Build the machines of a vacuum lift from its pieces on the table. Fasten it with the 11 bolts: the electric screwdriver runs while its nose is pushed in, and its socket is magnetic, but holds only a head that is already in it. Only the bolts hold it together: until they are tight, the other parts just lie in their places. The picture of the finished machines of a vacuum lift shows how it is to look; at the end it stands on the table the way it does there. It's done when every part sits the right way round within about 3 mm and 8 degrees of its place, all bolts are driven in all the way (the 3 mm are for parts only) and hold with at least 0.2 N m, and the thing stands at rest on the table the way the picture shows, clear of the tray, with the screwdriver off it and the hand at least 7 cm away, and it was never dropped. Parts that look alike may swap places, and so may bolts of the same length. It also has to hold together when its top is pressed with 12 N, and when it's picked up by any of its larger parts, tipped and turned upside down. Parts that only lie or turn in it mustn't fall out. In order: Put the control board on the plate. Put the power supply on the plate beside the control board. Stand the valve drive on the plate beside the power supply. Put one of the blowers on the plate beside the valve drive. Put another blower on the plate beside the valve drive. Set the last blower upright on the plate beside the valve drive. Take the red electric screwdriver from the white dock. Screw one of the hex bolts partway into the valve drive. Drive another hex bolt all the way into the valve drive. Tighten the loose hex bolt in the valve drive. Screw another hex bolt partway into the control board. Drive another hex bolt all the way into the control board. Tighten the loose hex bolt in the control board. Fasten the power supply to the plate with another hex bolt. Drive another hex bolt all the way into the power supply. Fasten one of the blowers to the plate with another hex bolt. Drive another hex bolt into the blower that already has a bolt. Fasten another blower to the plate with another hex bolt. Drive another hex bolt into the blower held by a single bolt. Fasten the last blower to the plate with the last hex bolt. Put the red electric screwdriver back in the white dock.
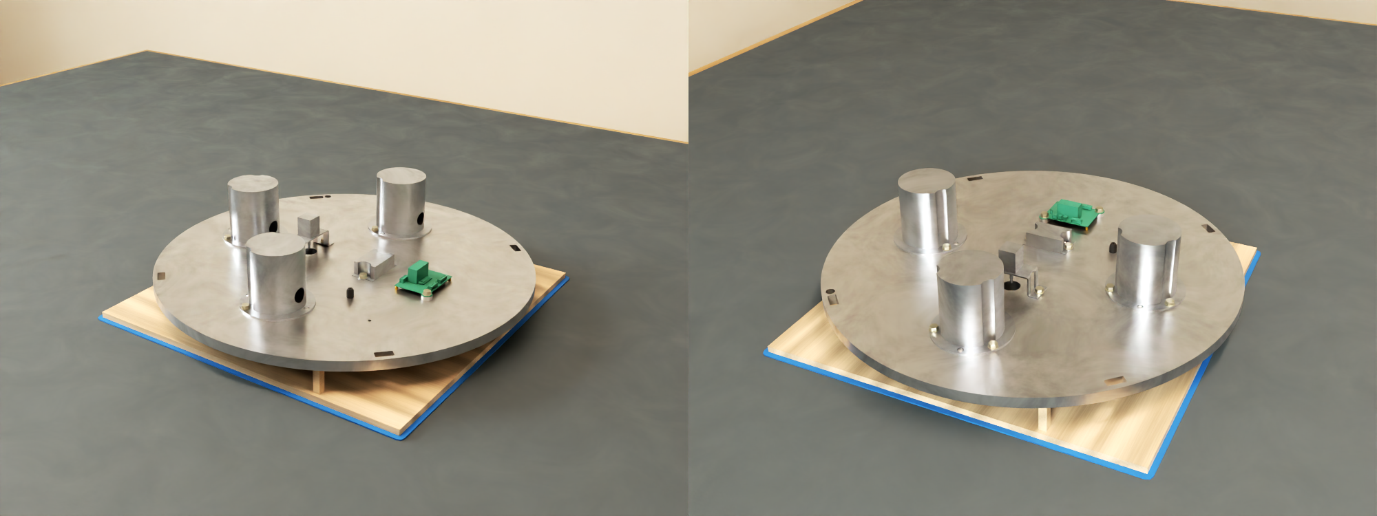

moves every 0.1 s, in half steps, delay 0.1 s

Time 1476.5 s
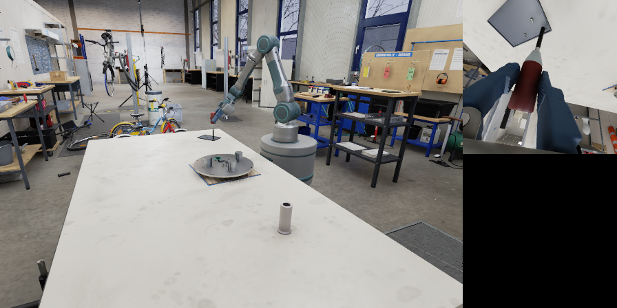C519 R473594696439577483527501404037e557471666

R504492495
R498488506492502498500
R493484519483504493500
R483488541468508488500
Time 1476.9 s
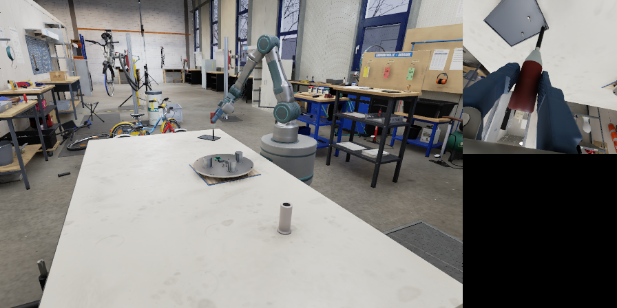C519 R472592696440577480526496404037e558471666

R477494559455510482500
R479504568446512479500
R481512569445512480500
R482520567445514479500
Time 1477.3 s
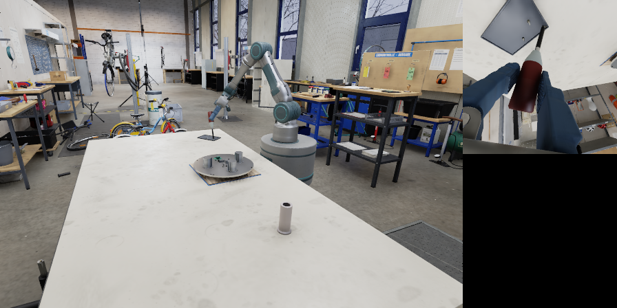C519 R468593708449575457516460410037e549479680

R483526565447514479500
R483532561446514479500
R488536558449514482500
R494534542457512486500
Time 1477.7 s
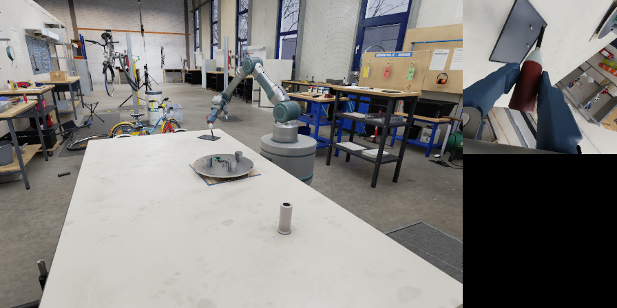C519 R464600722456560434498426433037e539500702

R500524526470508491500
R502510510485504496500
R501500502
hold
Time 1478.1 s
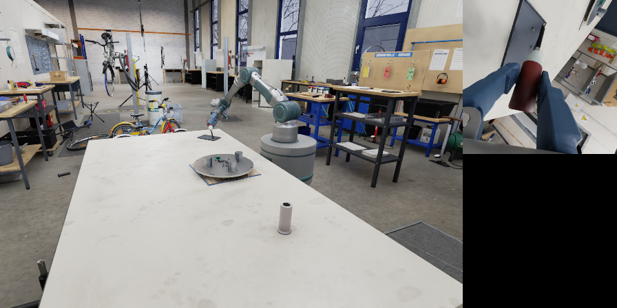C519 R463605727456550425490415449037e536516713

R502496499
R503496501500500500500
hold
hold
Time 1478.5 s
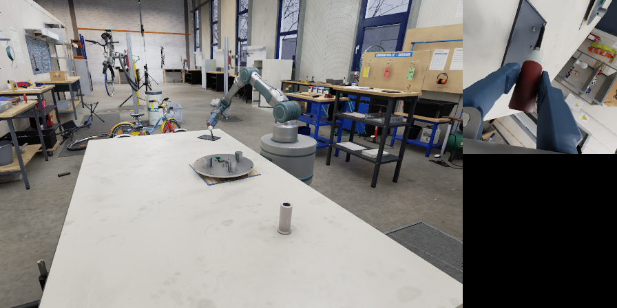C519 R463605727456550426490415449037e536516713

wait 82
R503496496
R505498491
R506502488
R507502488
R507502488
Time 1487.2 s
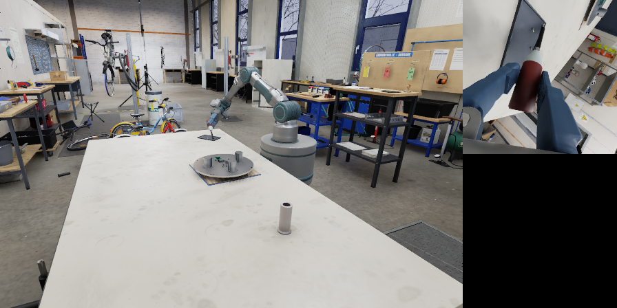C519 R463606726455550426490415449037e535515712

R507500492
R505500496
R503502496
R503502496
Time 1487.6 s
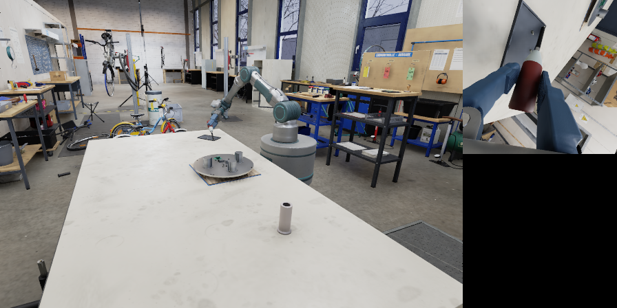C519 R464607725455550426490415448037e536515712

hold
R503498496
R502496495
R502494495
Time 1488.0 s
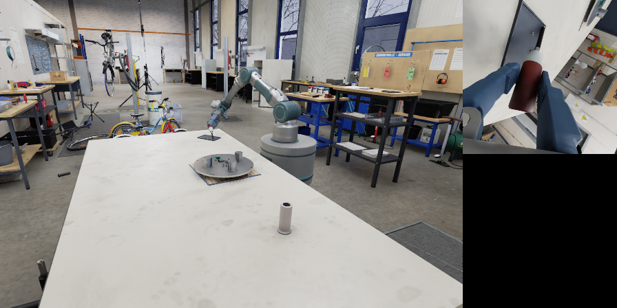C519 R464607724455549425490414449037e535515712

R503492496
R503488501
R501484511
R497482521
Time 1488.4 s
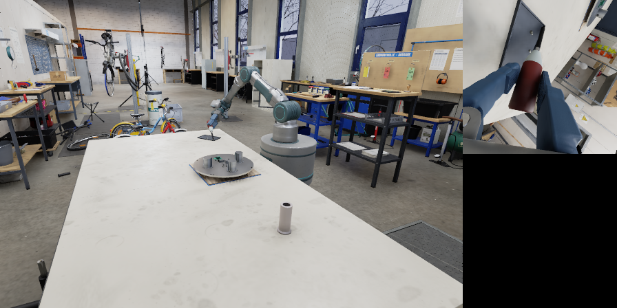C519 R464606724456550426490415449037e536514712

R494484525
R494488520
R498490510
hold
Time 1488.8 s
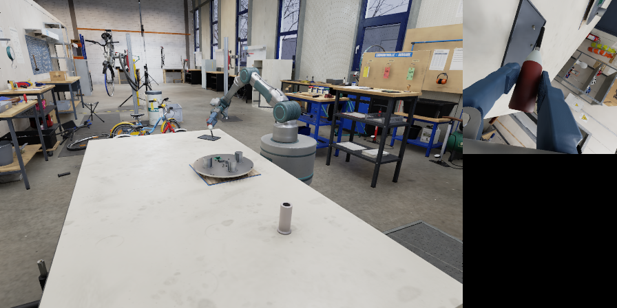C519 R462604729456550425490415449037e536517713

hold
hold
hold
hold
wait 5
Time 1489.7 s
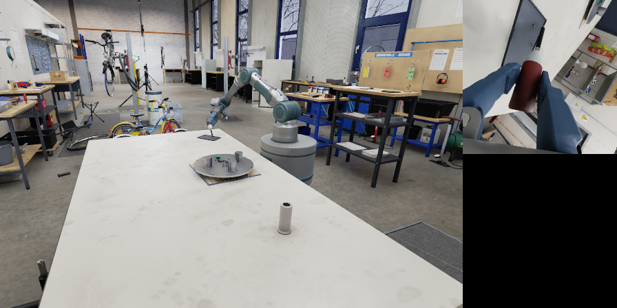C519 R462604729456550426490415449037e536517713

hold
hold
hold
hold
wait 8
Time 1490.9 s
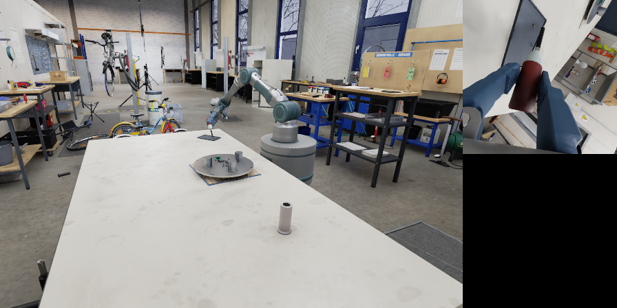C519 R462604729456550426490415449037e536517713

hold
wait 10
R506496490499500494500
R512494474499498485500
R520488448501498471500
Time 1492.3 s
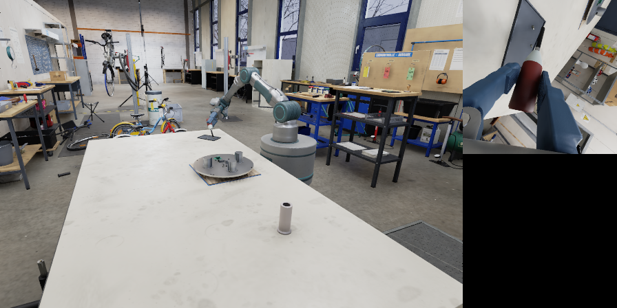C519 R463604728457551425487415449037e535516713

R529482422504496458500
R534476407508494452500
R534476403511494448500
R533476404514494450500
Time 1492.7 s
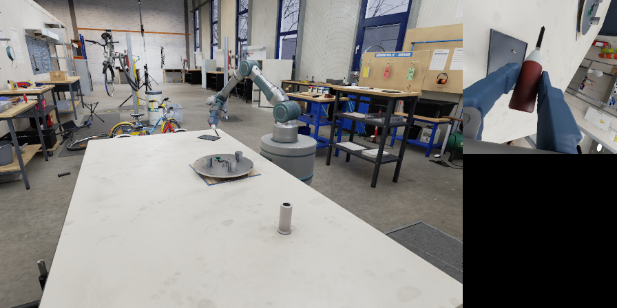C519 R469600709481567428460428444037e533501698

R532476406521494453500
R533474408525492458500
R532474405528492460500
R531474405530492465500
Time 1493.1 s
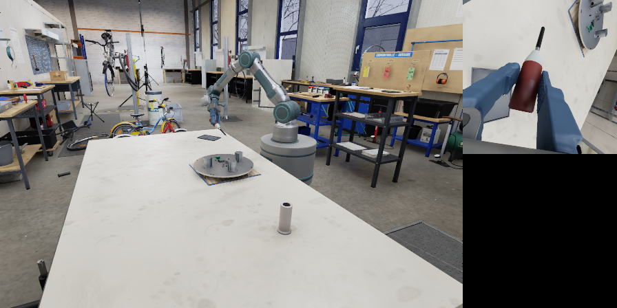C519 R475596691504579439445451433037e533492685

R530474406534492469500
R532474408537490476500
R532474406537488481500
R531472407538486486500
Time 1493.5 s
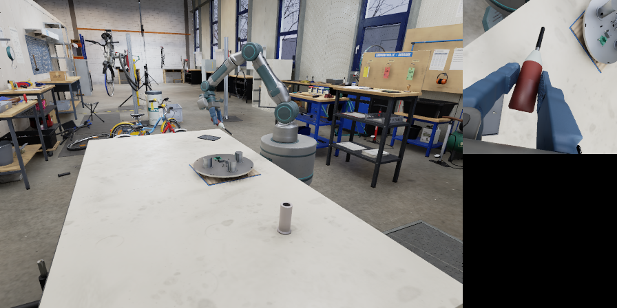C519 R481592671525589462442482420037e535481665

R530470411539486490500
R530470416540486496500
R527472418540484504500
R526474416537482510500
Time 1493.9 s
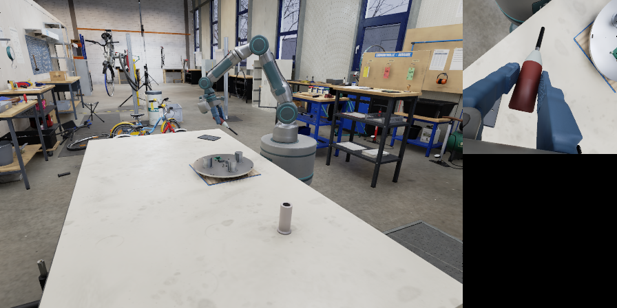C519 R487587652532595494451511413037e543473647

R524474411534480514500
R522474409531480519500
R520474406528478524500
R522476403522478527500
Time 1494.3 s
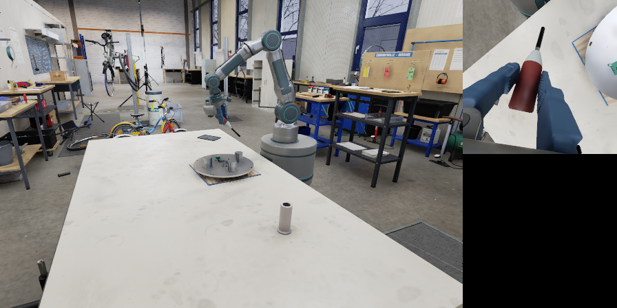C519 R491582633518596523462528412037e555468635

R524478400518478531500
R522480402513478534500
R520478403508478535500
R519474405502478535500
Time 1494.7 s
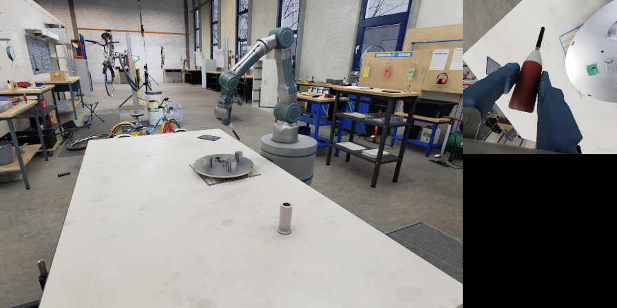C519 R495578611489592537470532410037e568465629

R522472404496480536500
R523470402491480535500
R523470399487480533500
R520472398484482531500
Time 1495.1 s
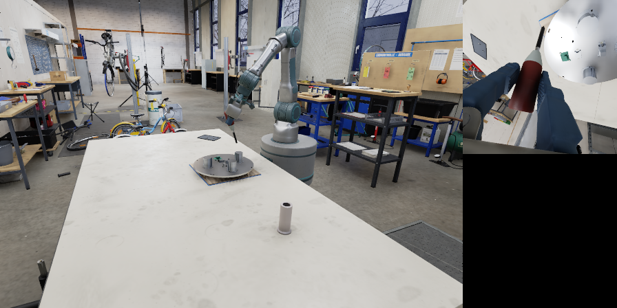C519 R501571587456585528478520405037e579464630

R518474399481484528500
R518486408481486524500
R520502421480488520500
R517528454485492514500
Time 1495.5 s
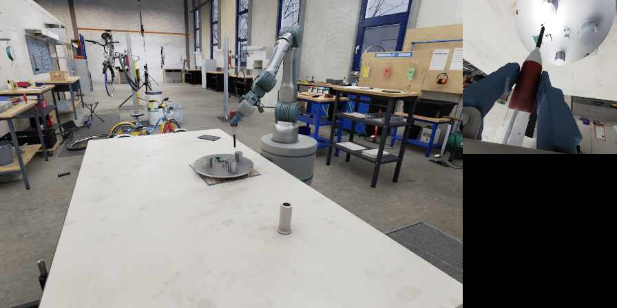C519 R504569568440579513485505401037e581464629

R513552490
R508558511
R504546514
R504524512
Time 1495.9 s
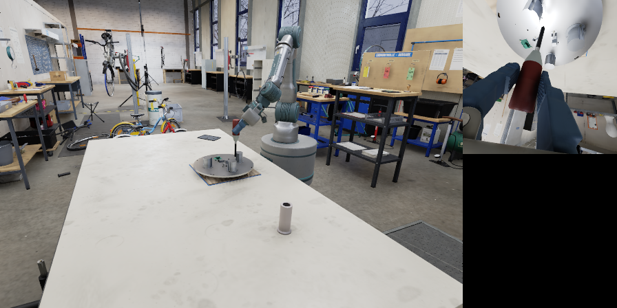C519 R507579565436577508487499401037e579465623

R503506506
R503498504
hold
hold
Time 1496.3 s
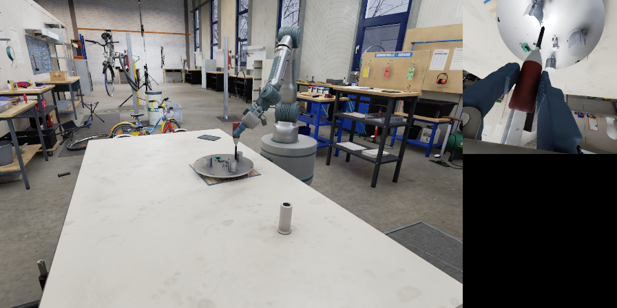C519 R507582566437577508487500401037e578465621

hold
hold
hold
hold
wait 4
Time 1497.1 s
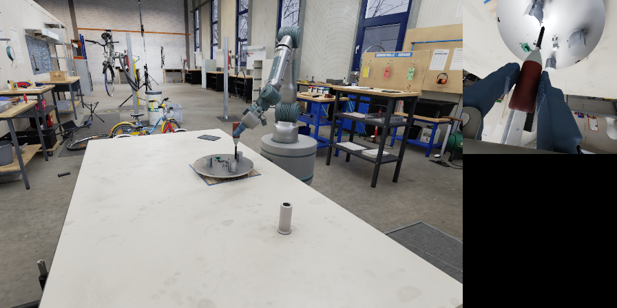C519 R507582566437577508487500401037e578465621

hold
hold
hold
hold
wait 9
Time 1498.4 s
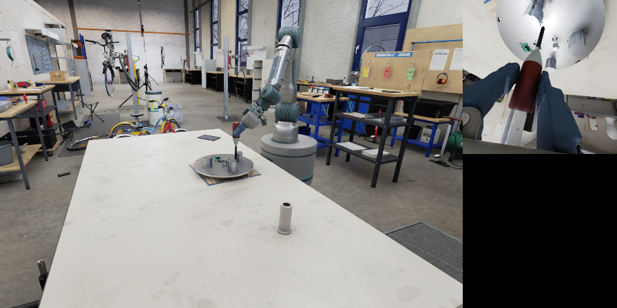C519 R507582566437577508487500401037e578465621

hold
hold
hold
hold
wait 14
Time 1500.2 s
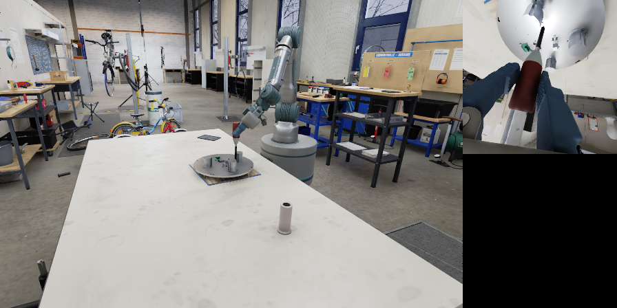C519 R507582566437577508487500401037e578465621

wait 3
R503498504
R503502508
R503506510
R501506510
R503504506
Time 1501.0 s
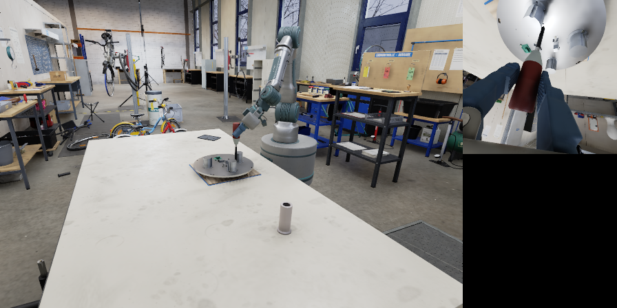C519 R507583567437577508487500401037e577465621

R503502504
R502500502
R502500502
hold
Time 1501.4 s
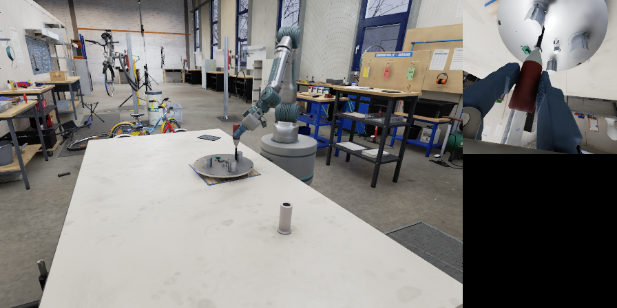C519 R507584567437577508487500401037e577465620

hold
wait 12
R504498501
R508498501
R508498501
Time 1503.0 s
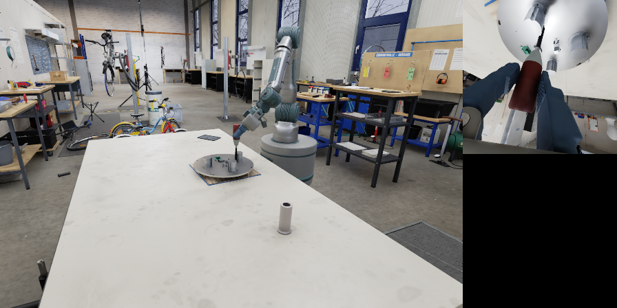C519 R508584567436577508487500401037e577465620

R506496501
hold
hold
R502498504
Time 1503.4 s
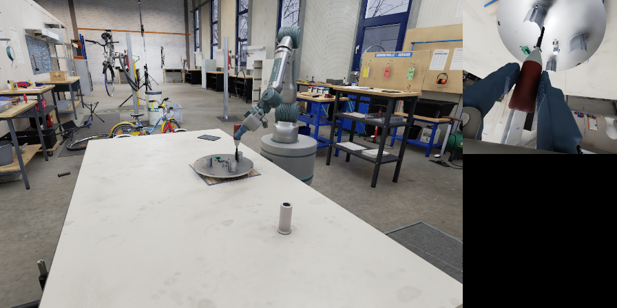C519 R508584567436576508487500401037e577465620

R501498504
R501496504
R499496504
hold
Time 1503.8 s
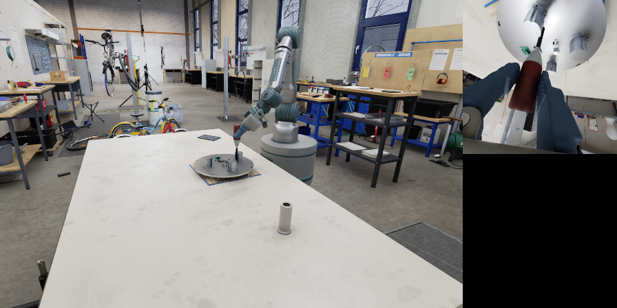C519 R508585567436577508487500401037e577465620

hold
hold
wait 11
R500500502
R500502502
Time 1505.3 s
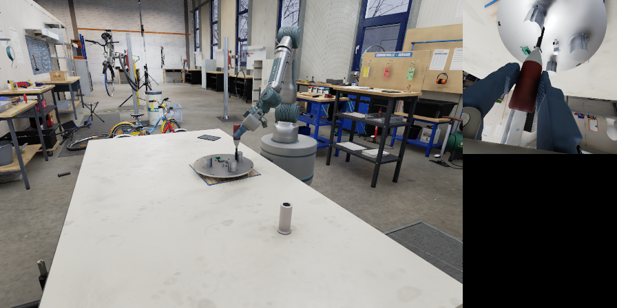C519 R508585567437577508487500401037e577465620

R500502502
R502500502
R502502502
R504504503
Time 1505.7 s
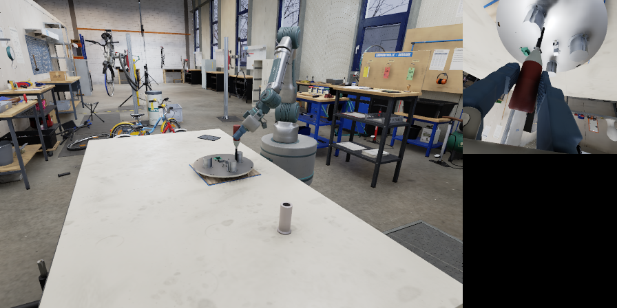C519 R508586567437577508487500401037e577466619

R504504503
R502506504
R501508504
hold
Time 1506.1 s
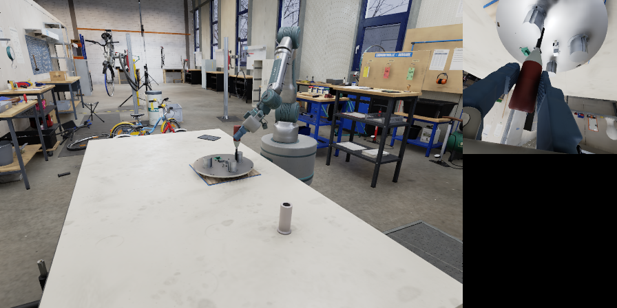C519 R508586567436576508487500401037e577466619

hold
hold
hold
hold
